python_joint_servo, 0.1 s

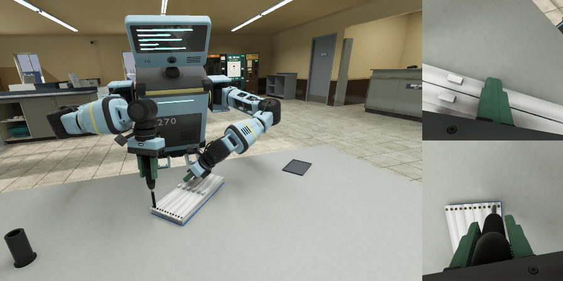R joints 113 31 -79 98 -100 100 101, 536 -142 161, 8 -6 -100, -58 -81 0, 34. L joints 110 28 -106 98 -53 52 -81, 390 -5 41, -44 -57 -69, -78 63 -2, 0. Torso joints 377. Base. Camera 1173 -84 474, -92 23 -32, 25 97 -4
right.servo_j([1.973, 0.534, -1.370, 1.707, -1.745, 1.744, 1.766])
right.gripper.move(0.034)
left.servo_j([1.917, 0.485, -1.853, 1.710, -0.926, 0.904, -1.409])
left.gripper.move(0.000)
torso.move(0.377)
base.move(0.000, 0.000, 0.000)

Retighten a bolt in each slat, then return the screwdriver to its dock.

right.servo_j([1.965, 0.534, -1.374, 1.704, -1.752, 1.737, 1.764])
right.gripper.move(0.000)
left.servo_j([1.915, 0.483, -1.855, 1.707, -0.928, 0.904, -1.410])
